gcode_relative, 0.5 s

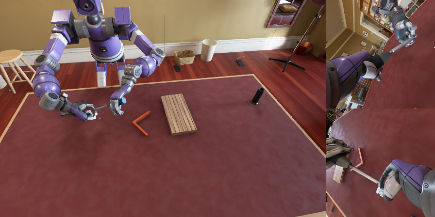R 615 -7 95, -62 69 -37, 69 25 -68, 0, tips 18 41 106, 19 53 107, 7 45 63, -10 43 56. L 694 136 142, 52 2 -85, -57 75 -33, 0, tips 18 -66 115, 21 -75 125, 5 -43 122, -13 -61 121. Base. Camera 1299 254 789, -67 12 -73, 16 99 2

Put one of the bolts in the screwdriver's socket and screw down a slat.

T1 G91 G1 X1.2 Y1.7 Z0.3 A0.0 B0.0 C-0.5 S0.0
